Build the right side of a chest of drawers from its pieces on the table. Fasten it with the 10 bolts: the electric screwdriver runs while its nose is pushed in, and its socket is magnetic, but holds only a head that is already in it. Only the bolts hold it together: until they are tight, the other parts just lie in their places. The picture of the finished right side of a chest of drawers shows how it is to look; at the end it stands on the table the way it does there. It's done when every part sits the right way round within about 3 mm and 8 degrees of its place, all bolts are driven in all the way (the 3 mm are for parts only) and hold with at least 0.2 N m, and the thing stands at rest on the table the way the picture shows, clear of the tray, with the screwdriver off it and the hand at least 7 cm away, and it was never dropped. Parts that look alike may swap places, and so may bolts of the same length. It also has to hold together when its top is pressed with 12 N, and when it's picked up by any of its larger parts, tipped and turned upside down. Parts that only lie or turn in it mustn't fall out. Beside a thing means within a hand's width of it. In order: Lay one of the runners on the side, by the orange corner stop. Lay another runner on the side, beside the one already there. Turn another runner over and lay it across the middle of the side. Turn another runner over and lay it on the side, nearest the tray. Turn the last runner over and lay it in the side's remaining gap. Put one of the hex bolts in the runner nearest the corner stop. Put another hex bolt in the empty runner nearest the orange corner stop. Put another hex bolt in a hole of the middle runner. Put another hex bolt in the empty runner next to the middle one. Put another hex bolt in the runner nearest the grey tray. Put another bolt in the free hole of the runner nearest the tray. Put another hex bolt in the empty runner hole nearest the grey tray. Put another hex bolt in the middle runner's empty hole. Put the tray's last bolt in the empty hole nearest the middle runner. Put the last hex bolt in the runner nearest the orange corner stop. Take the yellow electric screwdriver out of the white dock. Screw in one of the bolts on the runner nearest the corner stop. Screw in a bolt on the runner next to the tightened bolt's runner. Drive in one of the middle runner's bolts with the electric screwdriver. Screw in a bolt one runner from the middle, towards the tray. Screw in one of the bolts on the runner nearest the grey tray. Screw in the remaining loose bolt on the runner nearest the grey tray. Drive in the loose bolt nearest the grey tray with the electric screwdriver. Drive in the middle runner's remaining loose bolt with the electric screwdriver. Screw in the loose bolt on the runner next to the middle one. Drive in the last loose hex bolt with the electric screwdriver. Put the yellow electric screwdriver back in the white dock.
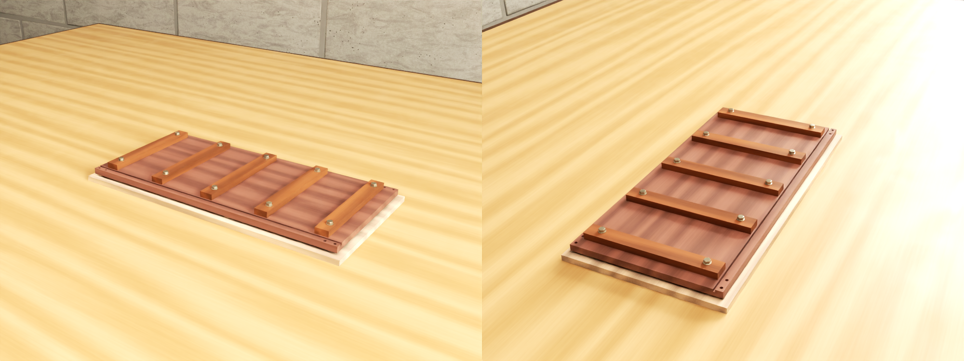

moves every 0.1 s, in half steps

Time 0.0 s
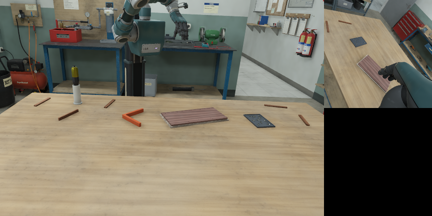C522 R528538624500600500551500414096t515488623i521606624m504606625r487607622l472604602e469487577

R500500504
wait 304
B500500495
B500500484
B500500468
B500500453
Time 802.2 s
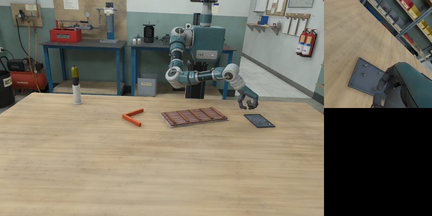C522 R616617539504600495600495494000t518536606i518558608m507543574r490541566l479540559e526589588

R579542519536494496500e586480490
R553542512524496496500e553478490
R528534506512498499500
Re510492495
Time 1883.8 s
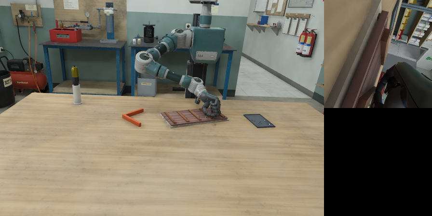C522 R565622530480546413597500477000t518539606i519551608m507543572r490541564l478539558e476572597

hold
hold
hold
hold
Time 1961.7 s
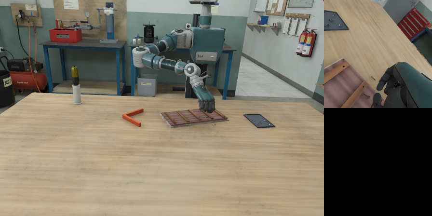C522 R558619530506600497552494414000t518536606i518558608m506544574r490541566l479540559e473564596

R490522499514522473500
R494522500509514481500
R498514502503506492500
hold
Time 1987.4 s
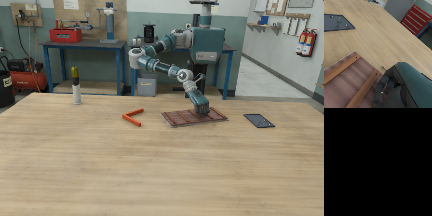C522 R556625539516599503552494415000t517541606i520550608m506544572r490540564l479540558e467568604

R490500531
R488498533
R490498537
R490498537
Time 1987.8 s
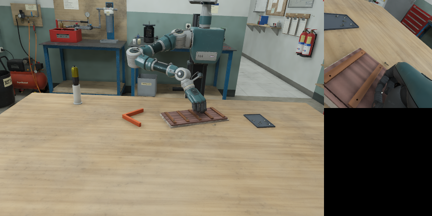C522 R554625546516599503552494415000t517541606i520550608m506544572r490540564l479540558e464568608

R488500537
R486500537
R486500537
R488500535
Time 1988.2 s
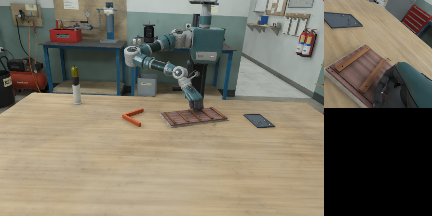C522 R550625553516599503552494415000t517541606i520550608m506544572r490540564l479540558e460567613

R488500535
R490500537
R488500537
R489500539
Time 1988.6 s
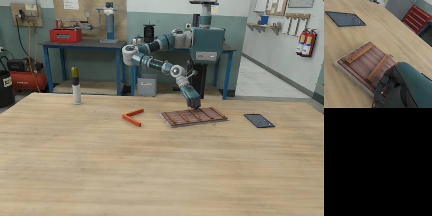C522 R548625560516599503552494415000t517541606i520550608m506544572r490540564l479540558e456566618

R488498537
R488498537e482484525
R488500535
R488500535
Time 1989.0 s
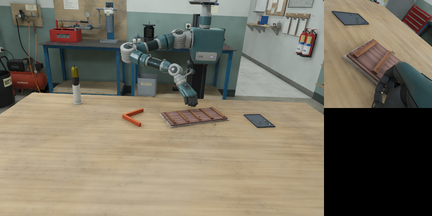C522 R545625567516599503552494415000t517541606i520550608m506544572r490540564l479540558e453564623

R490498537
R490500537
R490502535
R492506531
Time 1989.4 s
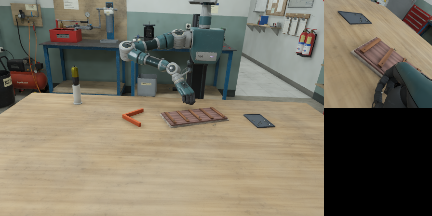C522 R543626574516599503552494415000t517541606i520550608m506544572r490540564l479540558e450563629

R493510522
R497512516
R499512512
R499510510
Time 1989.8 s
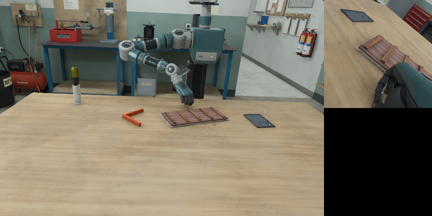C522 R542628577516599503552494415000t517541606i520550608m506544572r490540564l479540558e449562632

R501510508
R500508506
hold
hold
R502498502
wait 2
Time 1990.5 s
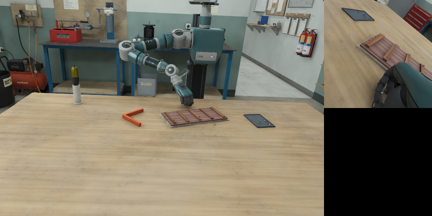C522 R541629577516599503552494415000t517541606i520550608m506544572r490540564l479540558e449563632

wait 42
R502502502
R502504502
R502506502
R502508502
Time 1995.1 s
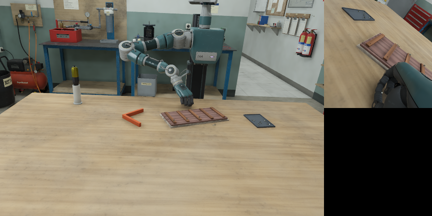C522 R542630577516599503552494415000t517541606i520550608m506544572r490540564l479540558e449563632

R502508502
R502508502
R502500502t501500500i500502500
Rt500498500i499505500m500500501r500500501l500499501
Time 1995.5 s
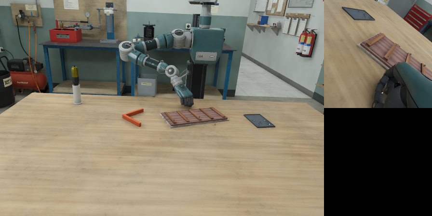C522 R542630577516599503552494415000t517541606i520550607m506544572r490540564l479540558e449564632

Rt500496500i499507500m500500502r500500502
Rt500496500i499506500l500500501
Rt500496501l500500501
Rt500497501
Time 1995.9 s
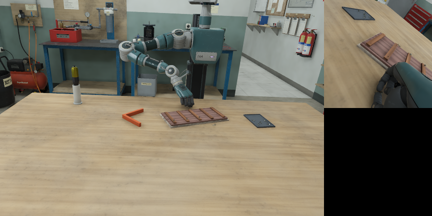C522 R542630577516599503552494415000t517538606i519557607m506544574r490540566l479539559e449564632

Rt500497501
hold
hold
Rt500498501
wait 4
R502498502
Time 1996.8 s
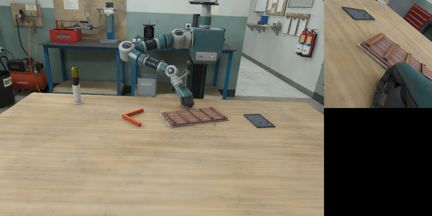C522 R542630577516599503552494415000t518536606i518557607m506544574r490540566l479539560e449563632

R500492502t500499502
R500486500
R496484496t500501500
R489484493
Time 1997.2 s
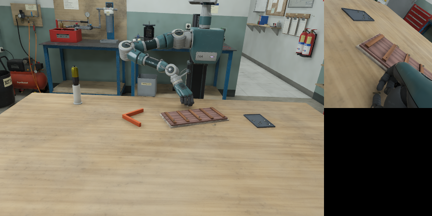C522 R541628577516599503552494415001t518535608i518557607m506544574r490540566l479539560e449562633

R485484491
R485486491t500501499
R492492495500500498500
hold
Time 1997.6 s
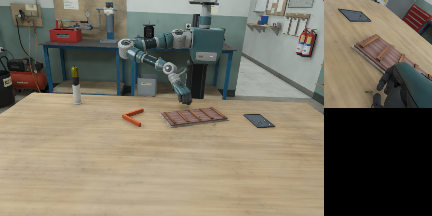C522 R538626575516599503552494415000t518536606i518557607m506544574r490540566l479539560e448560634

hold
hold
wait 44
R502496502500498502500
R502490502500488502500
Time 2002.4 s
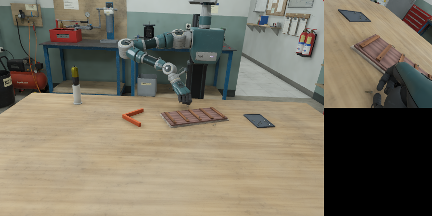C522 R538626575516599503552494415000t518536606i518557607m506544574r490540566l479539560e448560635

R504484500500474500500
R506488498500462500500
R508498495498458500500
R508510497498464500500
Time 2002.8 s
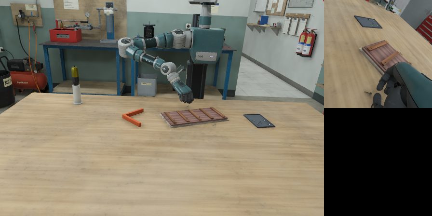C522 R539624575515599506570494429000t518536606i518557607m506544574r490540566l479539560e448558633

R508516499500476500500
R504512502500488500500
hold
hold
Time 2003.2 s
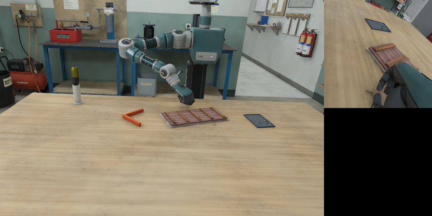C522 R539626574514599508577494437000t518536606i518557607m506544574r490540566l479539560e449559631

hold
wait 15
R504500506
R507502510
R509504511
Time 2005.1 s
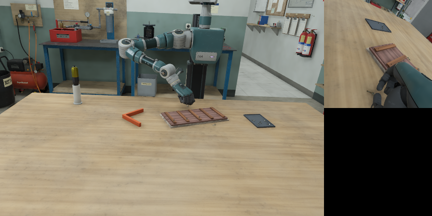C522 R540626575514599508577494437000t518536606i518557607m506544574r490540566l479539560e449559631

R511506511502498500500
R511506509
R509506507
R506506506
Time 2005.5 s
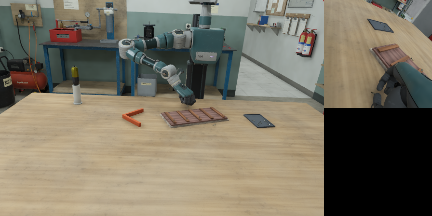C522 R541628577514599509578494438000t518536606i518557607m506544574r490540566l479539560e449560630

R504508506
R502510504
R500510502
R500508500
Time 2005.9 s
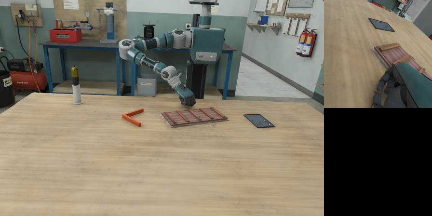C522 R542629577514599509578494438000t518536606i518557607m506544574r490540566l479539560e449560630

R502506502
R502506502
R502500502
R502498502
hold
